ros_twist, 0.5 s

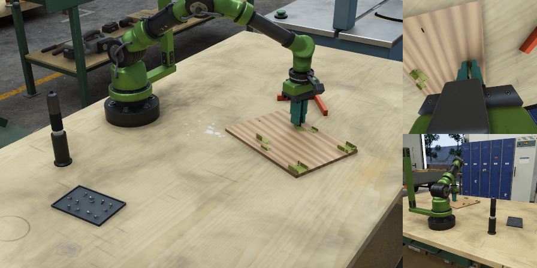R 461 210 791, 0 1 -100, 34 94 1, 11. Camera 1064 -1059 1503, -53 70 -48, 80 59 -2

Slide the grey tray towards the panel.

twist: {linear: {x: -0.001, y: 0.000, z: 0.036}, angular: {x: 0.00, y: 0.00, z: 0.00}}
gripper: {position: 0.036}
